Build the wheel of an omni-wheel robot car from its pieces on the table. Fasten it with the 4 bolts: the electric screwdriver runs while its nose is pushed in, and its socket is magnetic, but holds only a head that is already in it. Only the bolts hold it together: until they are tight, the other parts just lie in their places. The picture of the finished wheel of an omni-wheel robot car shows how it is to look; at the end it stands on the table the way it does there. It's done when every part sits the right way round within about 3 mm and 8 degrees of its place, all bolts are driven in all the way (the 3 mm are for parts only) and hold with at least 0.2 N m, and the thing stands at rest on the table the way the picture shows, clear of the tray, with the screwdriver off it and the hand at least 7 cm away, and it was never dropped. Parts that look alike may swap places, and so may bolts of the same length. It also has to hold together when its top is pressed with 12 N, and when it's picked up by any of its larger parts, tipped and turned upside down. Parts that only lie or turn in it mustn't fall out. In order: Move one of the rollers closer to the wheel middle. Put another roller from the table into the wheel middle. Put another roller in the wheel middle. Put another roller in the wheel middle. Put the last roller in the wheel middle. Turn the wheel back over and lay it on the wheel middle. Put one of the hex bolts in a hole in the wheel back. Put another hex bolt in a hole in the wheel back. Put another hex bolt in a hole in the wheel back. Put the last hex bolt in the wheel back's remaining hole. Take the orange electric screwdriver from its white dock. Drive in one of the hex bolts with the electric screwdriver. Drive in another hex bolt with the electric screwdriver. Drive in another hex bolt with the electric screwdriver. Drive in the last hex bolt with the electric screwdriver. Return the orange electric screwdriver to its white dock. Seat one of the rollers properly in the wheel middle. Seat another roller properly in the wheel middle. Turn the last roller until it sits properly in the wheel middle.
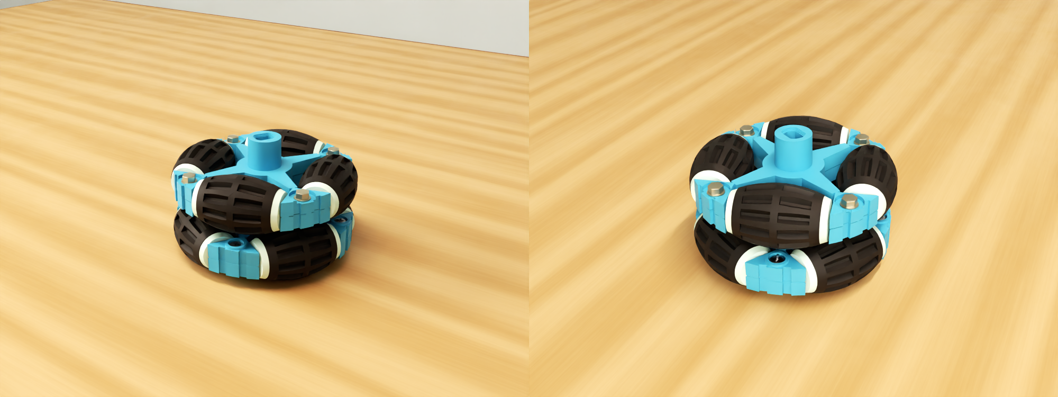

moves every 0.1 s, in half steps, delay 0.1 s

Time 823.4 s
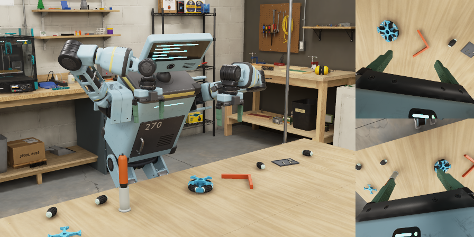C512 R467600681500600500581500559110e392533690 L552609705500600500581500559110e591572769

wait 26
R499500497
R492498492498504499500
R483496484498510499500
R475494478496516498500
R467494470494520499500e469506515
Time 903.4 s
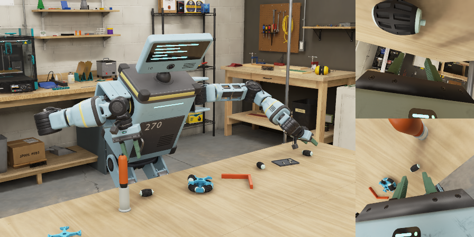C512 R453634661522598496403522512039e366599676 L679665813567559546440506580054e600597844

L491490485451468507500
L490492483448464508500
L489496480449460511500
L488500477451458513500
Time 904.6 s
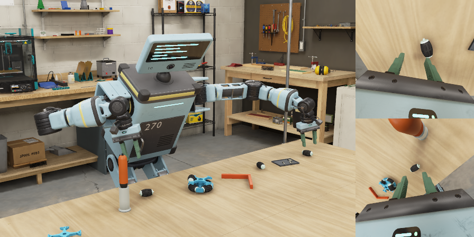C512 R453634661522598496403522512039e366598676 L673663800512599504405513472053e602595840

L487512481480450531500
L488516484482454531500
L490516487486462527500
L491518490491470520500
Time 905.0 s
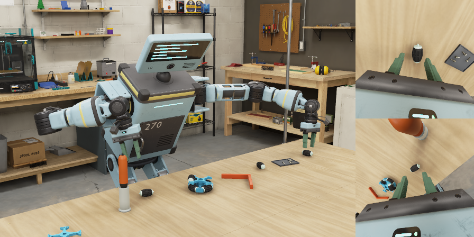C512 R453634661522598496403522512039e366598676 L670665796490599488423485438053e604597832

L492524492495484511500
L495524496498496504493
L497518497
L499514497500502500495
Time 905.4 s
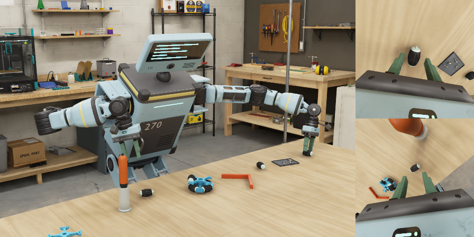C512 R453634661522598496403522512039e366598676 L669670794483597481435475428047e605600827

L499508497
L498504499501500498460
L500502500501500498460
L499502502500500500490
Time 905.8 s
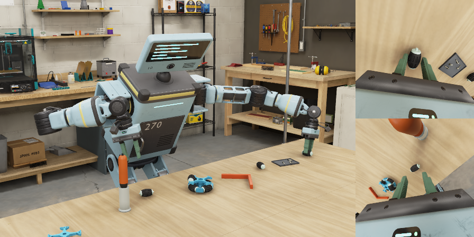C512 R453634661522598496403522512039e366598676 L668672793483597481434475429032e605601827

L499502502502500501490
L500502500502500501490
hold
hold
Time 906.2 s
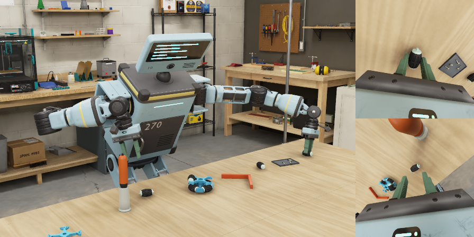C512 R452634661522598496403522512039e366598676 L668672793483597482434475429031e605601827

hold
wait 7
L501502503508500492500
L501502503518500484500
L501502503523500477500
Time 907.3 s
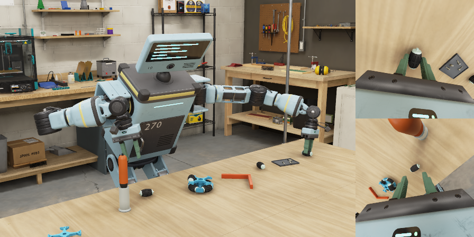C512 R452634661522598496403522512039e366598676 L668672793487598486434481428031e605600828

L501502503526500476500
L501502503526500476500e498482514
L501502503526500476500
L503502503524500476500
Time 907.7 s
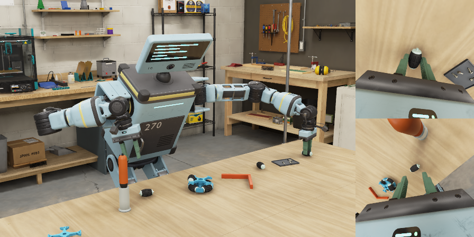C512 R452634661522598496403522512039e366599676 L668672793505600506432508427031e604596833

L501502503523500477500
L502502501525500478500
L502502501525500478500
L502502501520500480500
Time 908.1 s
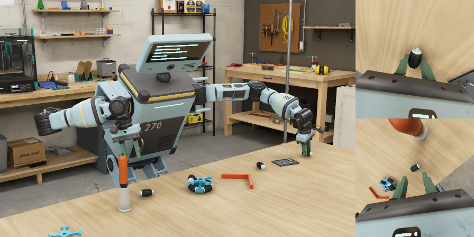C512 R452634661522598496403522512039e366599676 L668672794522594525436533431031e604595833

L502502501515500487515
L502502501508500492509
hold
hold
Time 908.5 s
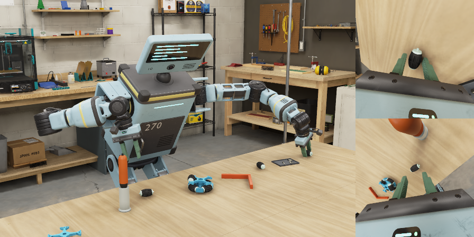C512 R453634661522598496403522512039e366599675 L669672794530589533440545434040e605595831

hold
hold
hold
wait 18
L498502499492500509500
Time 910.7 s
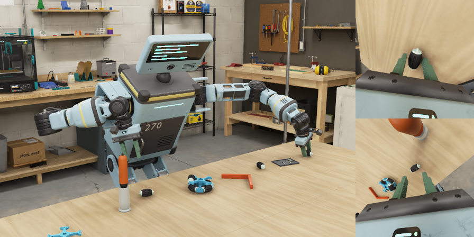C512 R453634661522598496403522512039e366599676 L668672794530589533439545434040e605595831

L498502499483500519500
L499500502477500523500
L498500499474500524500
L498500499474498524500
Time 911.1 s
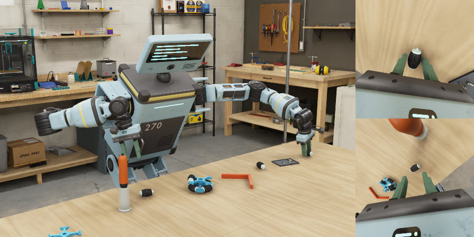C512 R453634661522598496403522512039e366599676 L668672794518596520435527429040e604595833

L501500498474500524500
L500502500474500524500
L500500500474500524500
L500500500474500524500
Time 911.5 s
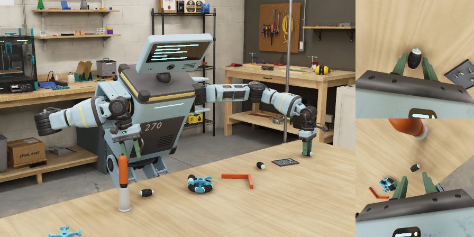C512 R453634661522598496403522512039e366599676 L668673794500600501432500426040e604597833

L500500500477500523500
L501500498481500518500
L499500497486500511500
L498500499492500508500
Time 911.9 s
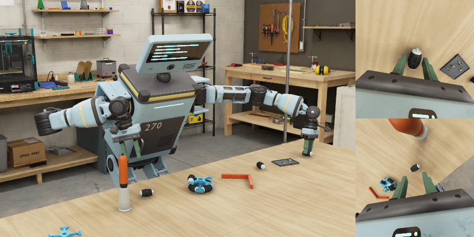C512 R453634661522598496403522512039e366599676 L668672793485598484434478428040e605600828

hold
hold
L500500500501500498460
hold
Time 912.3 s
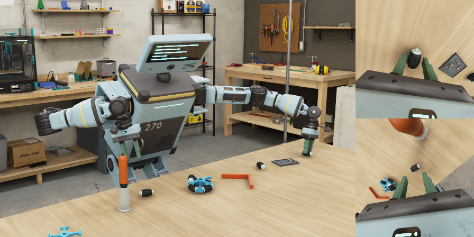C512 R453634661522598496403522512039e366599676 L668673793482597482434475429040e605601827

hold
hold
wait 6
L502500501503500497500
L502500501514500489500
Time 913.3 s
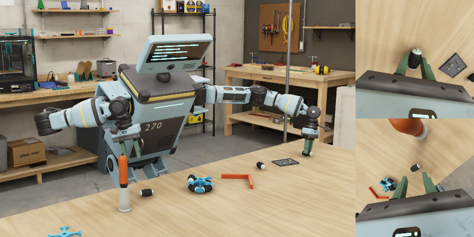C512 R453634661522598496403522512039e366599675 L668672793483597482434475429032e605601827

L499500502523500477500e494474528
Re501498498 L499500502527500475500
L502502501527500475500e496484518
L500502500528500475500
